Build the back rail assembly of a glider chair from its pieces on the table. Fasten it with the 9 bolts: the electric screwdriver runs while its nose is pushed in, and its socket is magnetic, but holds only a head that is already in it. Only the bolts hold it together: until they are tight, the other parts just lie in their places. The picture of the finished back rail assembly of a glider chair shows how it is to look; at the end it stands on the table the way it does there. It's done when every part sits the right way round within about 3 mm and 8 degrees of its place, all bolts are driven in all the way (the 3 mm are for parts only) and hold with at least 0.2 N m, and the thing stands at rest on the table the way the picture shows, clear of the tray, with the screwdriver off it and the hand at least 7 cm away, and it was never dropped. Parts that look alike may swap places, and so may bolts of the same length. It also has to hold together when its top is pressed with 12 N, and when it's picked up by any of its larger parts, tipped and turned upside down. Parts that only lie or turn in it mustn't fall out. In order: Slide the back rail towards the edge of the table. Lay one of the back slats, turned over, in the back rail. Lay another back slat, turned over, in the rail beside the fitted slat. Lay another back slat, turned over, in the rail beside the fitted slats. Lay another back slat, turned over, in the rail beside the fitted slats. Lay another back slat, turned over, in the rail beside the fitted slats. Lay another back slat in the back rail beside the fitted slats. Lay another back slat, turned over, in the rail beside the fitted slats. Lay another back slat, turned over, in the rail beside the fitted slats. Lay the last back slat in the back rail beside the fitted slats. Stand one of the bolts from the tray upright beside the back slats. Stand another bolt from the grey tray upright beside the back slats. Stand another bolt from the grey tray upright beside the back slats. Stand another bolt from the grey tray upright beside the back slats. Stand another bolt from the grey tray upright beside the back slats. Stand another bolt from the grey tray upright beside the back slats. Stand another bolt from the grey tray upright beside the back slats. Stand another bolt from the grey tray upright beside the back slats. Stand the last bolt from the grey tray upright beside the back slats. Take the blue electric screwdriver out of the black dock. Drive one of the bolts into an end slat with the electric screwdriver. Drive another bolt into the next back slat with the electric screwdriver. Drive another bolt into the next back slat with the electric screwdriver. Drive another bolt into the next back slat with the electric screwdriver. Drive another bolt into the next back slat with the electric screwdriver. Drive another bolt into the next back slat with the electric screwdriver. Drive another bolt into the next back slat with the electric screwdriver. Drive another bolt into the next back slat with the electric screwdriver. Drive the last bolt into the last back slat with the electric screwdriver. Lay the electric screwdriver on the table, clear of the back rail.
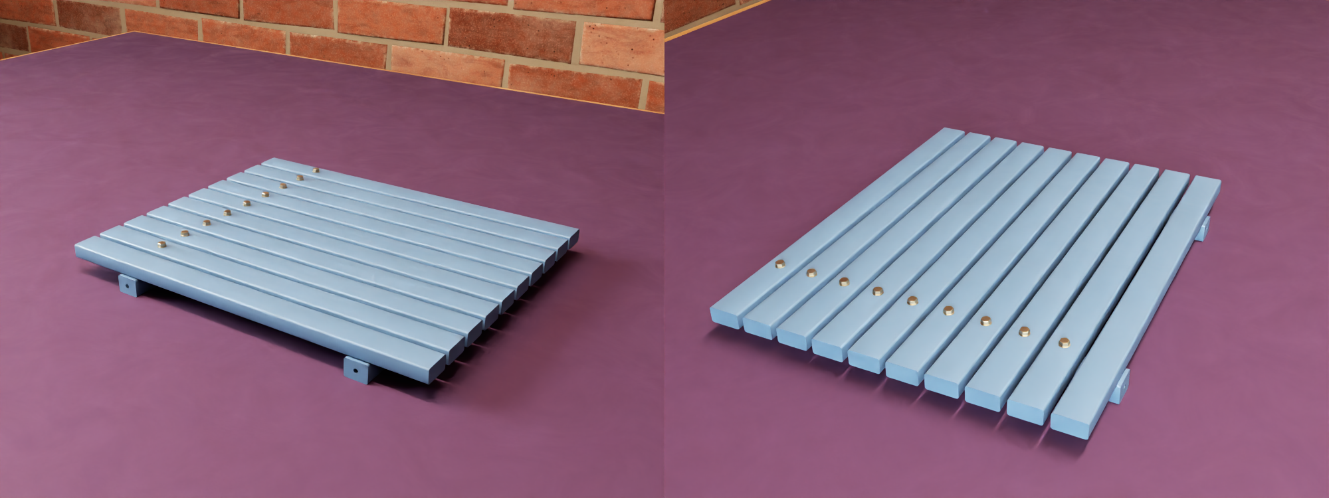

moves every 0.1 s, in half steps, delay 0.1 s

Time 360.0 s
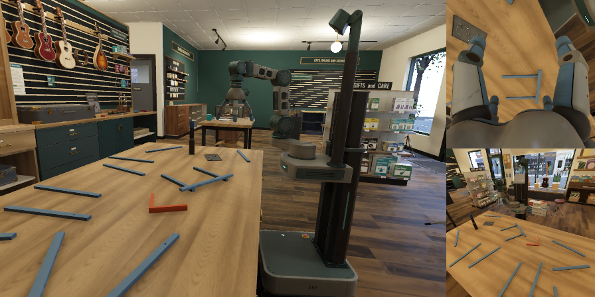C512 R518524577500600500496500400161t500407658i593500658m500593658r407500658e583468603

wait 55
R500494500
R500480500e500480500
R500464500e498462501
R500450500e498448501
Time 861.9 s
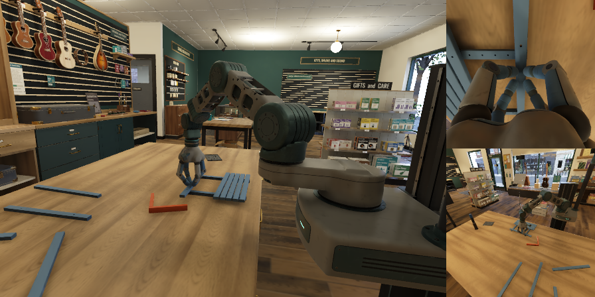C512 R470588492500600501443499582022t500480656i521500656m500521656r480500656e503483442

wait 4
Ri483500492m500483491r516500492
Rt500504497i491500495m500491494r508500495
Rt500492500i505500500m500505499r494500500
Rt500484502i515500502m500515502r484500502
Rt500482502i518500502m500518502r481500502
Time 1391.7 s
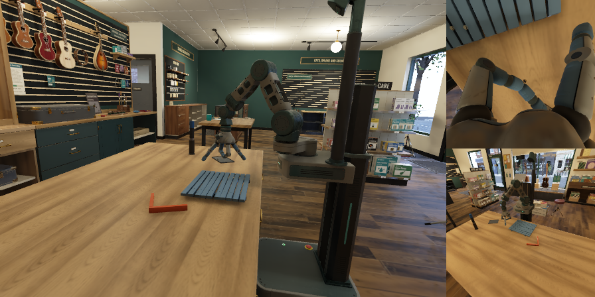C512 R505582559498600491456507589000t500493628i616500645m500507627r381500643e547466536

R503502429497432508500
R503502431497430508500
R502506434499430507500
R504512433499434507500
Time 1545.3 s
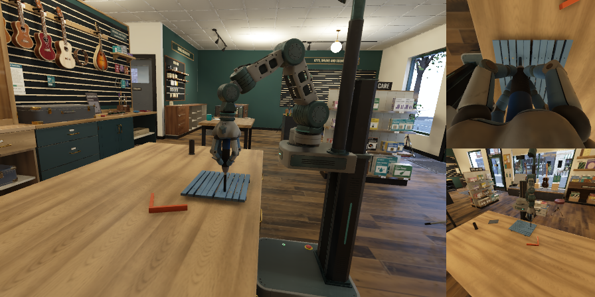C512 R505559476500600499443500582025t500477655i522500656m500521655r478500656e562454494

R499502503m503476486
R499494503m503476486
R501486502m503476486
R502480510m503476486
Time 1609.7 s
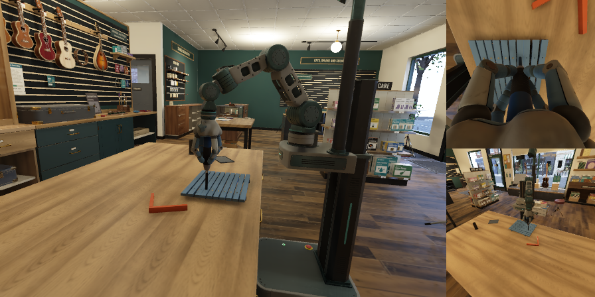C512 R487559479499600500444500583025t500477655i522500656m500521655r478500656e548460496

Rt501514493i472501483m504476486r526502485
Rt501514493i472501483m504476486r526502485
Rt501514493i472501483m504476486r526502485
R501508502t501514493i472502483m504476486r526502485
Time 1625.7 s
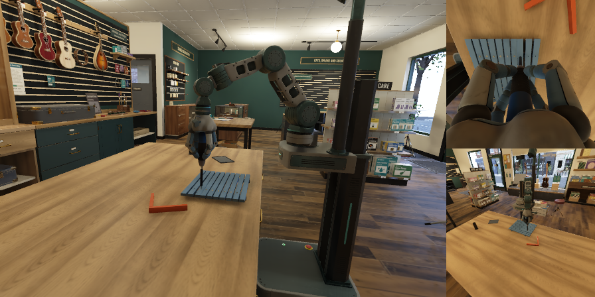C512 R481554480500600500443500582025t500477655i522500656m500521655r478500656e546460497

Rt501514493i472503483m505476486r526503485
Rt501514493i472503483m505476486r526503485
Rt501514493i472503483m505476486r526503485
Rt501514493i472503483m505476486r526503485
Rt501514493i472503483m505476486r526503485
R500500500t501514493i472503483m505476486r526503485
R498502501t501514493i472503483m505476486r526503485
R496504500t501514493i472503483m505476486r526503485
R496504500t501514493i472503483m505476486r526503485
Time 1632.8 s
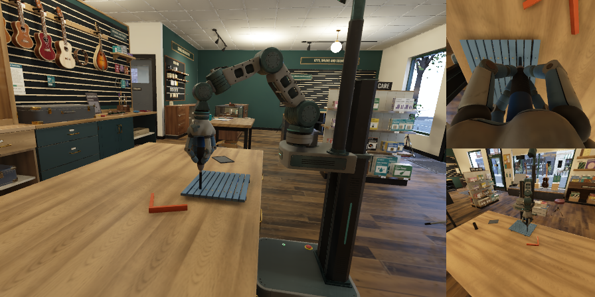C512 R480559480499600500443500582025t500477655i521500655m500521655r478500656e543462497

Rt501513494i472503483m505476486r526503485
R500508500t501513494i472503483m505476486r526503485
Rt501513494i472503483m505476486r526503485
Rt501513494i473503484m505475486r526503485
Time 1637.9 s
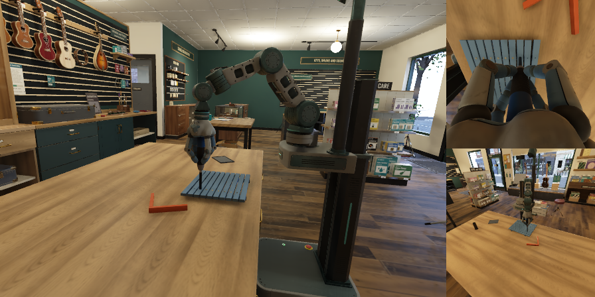C512 R480559480499600500443500582025t500477655i522500656m500521655r478500656e543462497

R500494500t501513494i472503483m505475486r526503485
R501486502t501513494i472503483m505475486r526504485
R506478508t501513494i471503482m505475486r526504485
R515470520t501513494i471503482m505475486r526504485
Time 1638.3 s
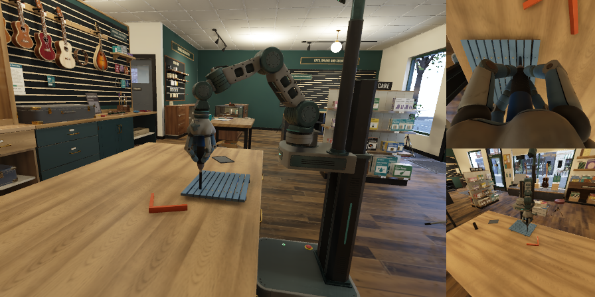C512 R480556481500600500443500582025t500477655i522500656m500521655r478500656e544461497

R531474543t501513494i471503482m505475485r526504485
R543486560t501513494i471503483m505475486r526504485
R548492573t501513494i471503483m505475486r526504485
R552496576t501513494i471503482m505475485r526504485
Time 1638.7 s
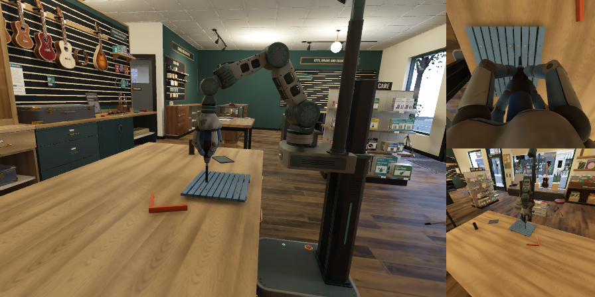C512 R490553494499600499443500582025t500477655i522500656m500521655r478500656e553455502

R553496578501500497500t501513494i471503482m505475486r526504485
R553496580t501513494i471503482m505475486r526504485
R551496580t501513494i471503482m505475486r526504485
R551496578t501513494i471503482m505475486r526504485
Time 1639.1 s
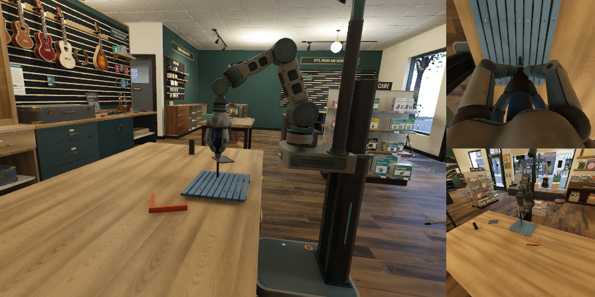C512 R501553511500600500443500582025t500477655i522500656m500521655r478500656e562450508

R553494578t501513494i471503482m505475485r526504485
R553494578t501513494i471503482m505475485r526503485
R550496572t501513494i471503482m505475485r526503485
R544500564t501513494i471503482m505475485r526503485
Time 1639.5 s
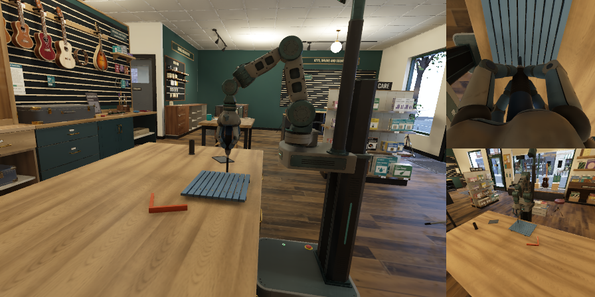C512 R511552525500600500443500582025t500477655i522500656m500521655r478500656e570447512

R532508545t501513494i471503482m505475485r526503485
R518512527t501513494i471503482m505475485r526503485
R507512512t501513494i471503482m505475485r526503485
R502508506t501513494i471503482m505475485r526503485
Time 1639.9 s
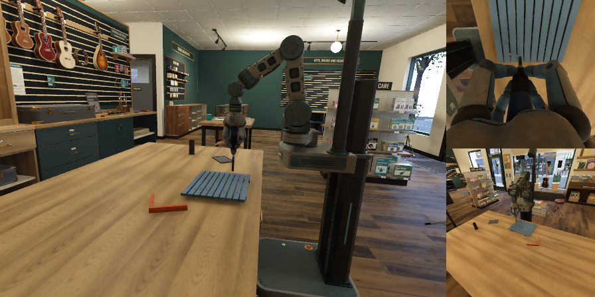C512 R516554532500600500443500582025t500477655i522500656m500521655r478500656e571447513

Rt501513494i471503482m505475485r526503485
R500500500t501513494i471503482m505475485r526503485
Rt501513494i471503482m505475485r526503485
Rt501513494i471503482m505475485r526503485
Rt501513494i471503482m505475485r526503485
Rt501513494i471503482m505475485r526503485
Rt501513494i471503482m505475485r526503485
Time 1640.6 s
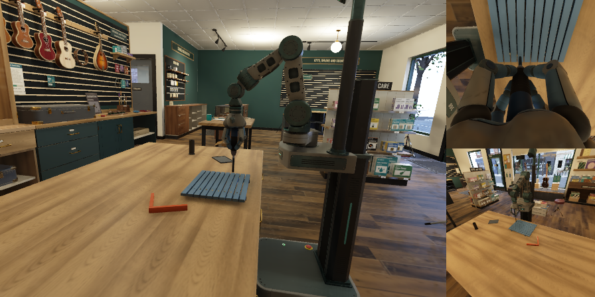C512 R516555532500600500443500582025t500477655i522500656m500521655r478500656e570447513

Rt501513494i471503482m505475485r526503485
Rt501513494i471503482m505475485r526503485
Rt501513494i471503482m505475485r526503485
Rt501513494i471503482m505475485r526503485
Rt501513494i471503482m505475485r526503485
Rt501513494i471503482m505475485r526503485
Rt501513494i471503482m505475485r526503485
Rt501513494i471503482m505475485r526503485
Rt501513494i471503482m505475485r526503485
Rt501513494i471503482m505475485r526503485
Rt501513494i471503482m505475485r526503485
R502498499t501513494i471503482m505475485r526503485
R506500498t501513494i471503482m505475485r526503485
R509502496t501513494i471503482m505475485r526503485
R512504493t501513494i471503482m505475485r526503485
R512504493t501513494i471503482m505475485r526503485
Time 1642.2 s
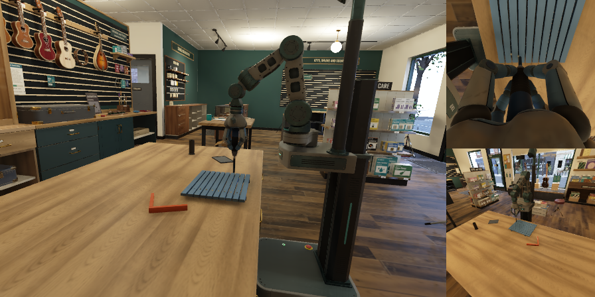C512 R518556531500600500443500582025t500477655i522500656m500521655r478500656e571447513

R507506497t501513494i471503482m505475485r526503485
R502506499t501513494i471503482m505475485r526503485
R500506500t501513494i471503482m505475485r526503485
R501506502t501513494i471503482m505475485r526503485
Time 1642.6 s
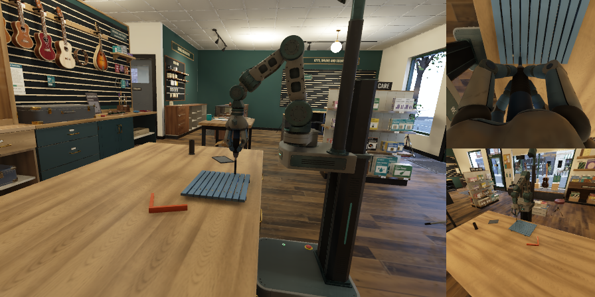C512 R518557531500600500443500582025t500477655i522500656m500521655r478500656e571447513

R503508501t501513494i471503482m505475485r526503485
R501510502t501513494i472503483m505475485r525503485
R500510500t501513494i472503483m505475485r525503485
R500510500t501513494i471503482m505475485r525503485
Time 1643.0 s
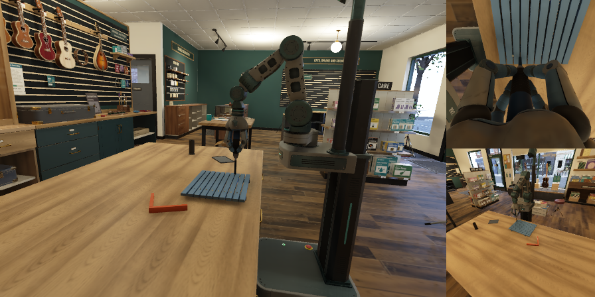C512 R519558531500600500443500582025t500477655i522500656m500521655r478500656e570447513

Rt501513494i471503482m505475485r526503485
Rt501513494i471503482m505475485r526503485
Rt501513494i472503483m505475485r525503485
Rt501513494i472503483m505475485r525503485
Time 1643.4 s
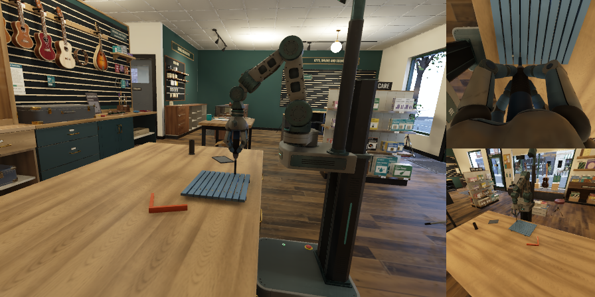C512 R518559531500600500443500582025t500477655i522500655m500521655r478500656e570447513

Rt501513494i472503482m505475485r525503485
Rt501513494i471503482m505475485r525503485
Rt501513494i472503483m505475485r525503485
Rt501513494i473503483m505475485r525503485
R502504499t501513494i472503483m505475485r525503485
R501498497t501513494i472503483m505475485r525503485
R502492499t501513494i472503483m505475485r525503485
R500484500t501513494i472503482m505475485r526503485
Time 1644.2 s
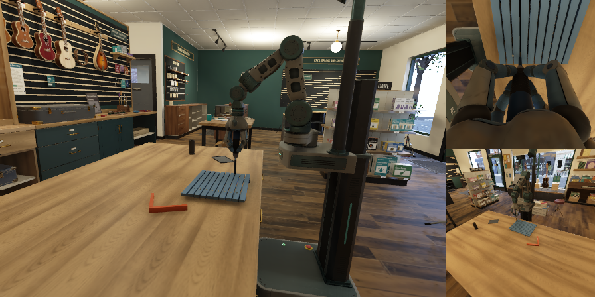C512 R519557531500600500443500582025t500477655i522500656m500521655r478500656e571447513

R498476501t501513494i471503482m505475485r526503485
R495468504t501513494i471503482m505475485r525503485
R492472506501500502500t501513494i472503482m505475485r525503485
R488484507t501513494i472503482m505475485r526503485
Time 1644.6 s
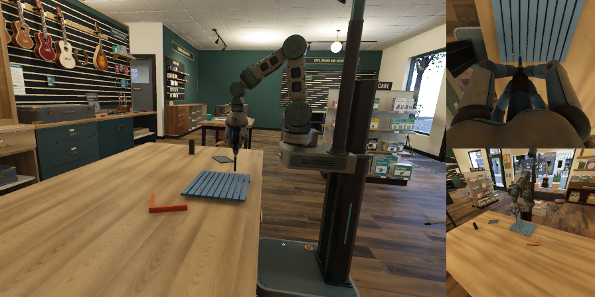C512 R517552531500600500443500582025t500477655i522500655m500521655r478500656e574446512

R491494504t501513494i471503482m505475485r526503485
R494500502t501513494i471503482m505475485r525503485
R498502501t501513494i472503482m505475485r525503485
Rt501513494i472503482m505475485r525503485
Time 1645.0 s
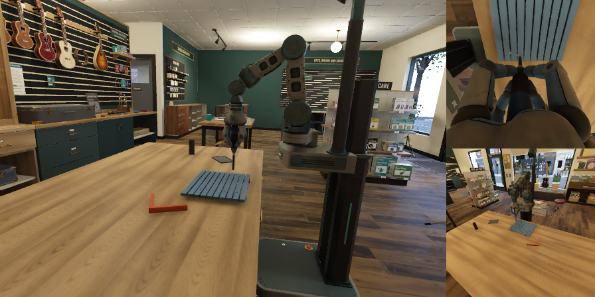C512 R516552532500600500443499582025t500477655i522500655m500521655r478500656e572446513

Rt501513494i471503482m505475485r525503485
Rt501513494i471503482m505475485r525503485
Rt501513494i471503482m505475485r525503485
Rt501513494i472503482m505475485r525503485
Rt501513494i472503482m505475485r525503485
Rt501513494i471503482m505475485r525503485
Rt501513494i471503482m505475485r525503485
Rt501513494i471503482m505475485r525503485
Rt501513494i472503482m505475485r525503485
Rt501513494i472503482m505475485r525503485
Rt501513494i471503482m505475485r525503485
Rt501513494i471503482m505475485r525503485
Rt501513494i471503482m505475485r525503485
Rt501513494i472503482m505475485r525503485
Rt501513494i472503482m505475485r525503485
Rt501513494i471503482m505475485r525503485
Rt501513494i471503482m505475485r525503485
R503500501t501513494i471503482m505475485r525503485
R506506499t501513494i472503482m505475485r525503485
R507512497t501513494i472503482m505475485r525503485
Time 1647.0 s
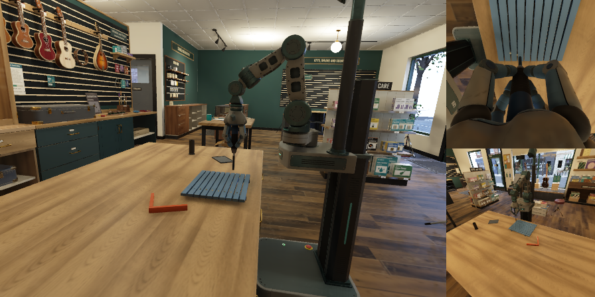C512 R517553532500600500443499582025t500477655i522500655m500521655r478500656e572446513

R509514496t501513494i471503482m505475485r525503485
R511514495t501513494i471503482m505475485r525503485
R509514496t501513494i471503482m505475485r525503485
R506512498t501513494i472503482m505475485r525503485
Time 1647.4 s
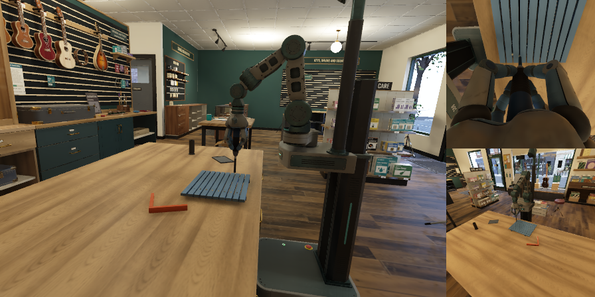C512 R519556531499600500443499582025t500477655i522500656m500521655r478500656e572446513

R502508499t501513494i472503482m505475485r525503485
R500506500t501513494i471503482m505475485r525503485
R500508500t501513494i471503482m505475485r525503485
R502510499t501513494i472503483m505475485r525503485
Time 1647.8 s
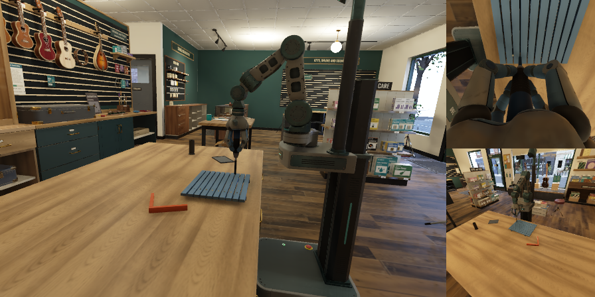C512 R519558531499600500443499582025t500477655i521500655m500521655r478500656e571447513

R502510499t501513494i472503483m505475485r525503485
R500510500t501513494i472503483m505475485r525503485
Rt501513494i472503483m505475485r525503485
Rt501513494i472503482m505475485r525503485
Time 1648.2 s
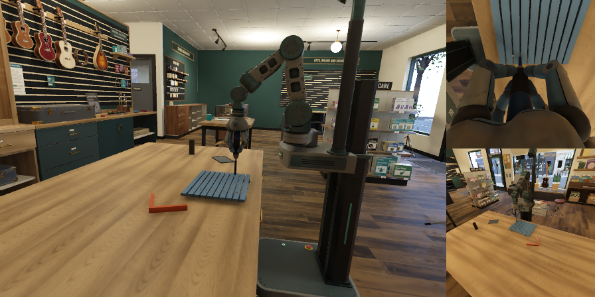C512 R519559531500600501443499582025t500477655i521500655m500521655r478500656e570447513

Rt501513494i472503482m505475485r525503485
Rt501513494i472503482m505475485r525503485
Rt501513494i472503483m505475485r525503485
Rt501513494i472503483m505475485r525503485
